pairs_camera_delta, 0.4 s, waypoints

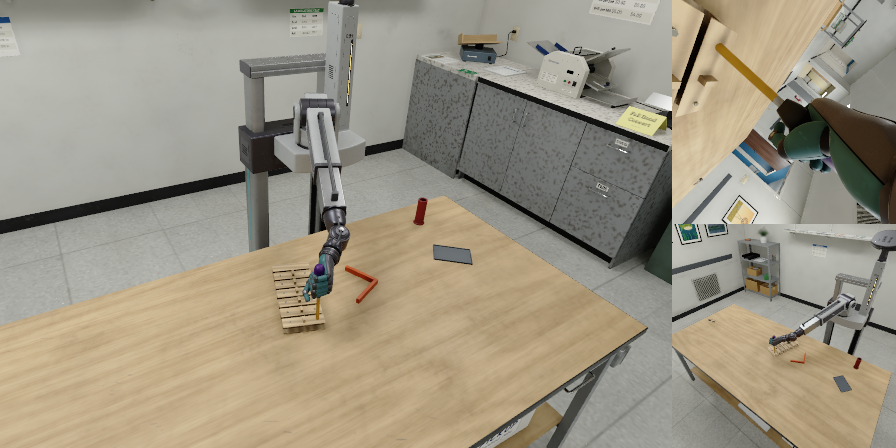R -100 199 1313, -83 36 -42, 55 64 -55, 0, tips 36 64 103, 19 31 74, 5 29 74, -8 26 69, -20 28 66. Base. Camera 1815, 6 -83 -55

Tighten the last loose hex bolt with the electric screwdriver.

position x=+0 y=+2 z=+1 rotation rx=-0.2 ry=-0.3 rz=+0.4 thumb thumb_x=-2 thumb_y=+1 thumb_z=-1 index index_x=+1 index_y=-1 index_z=-5 middle middle_x=+0 middle_y=+0 middle_z=+0 ring ring_x=+1 ring_y=+0 ring_z=-5 little little_x=+3 little_y=+1 little_z=-15 | base forward=+0 left=+0 turn_left=+0.0
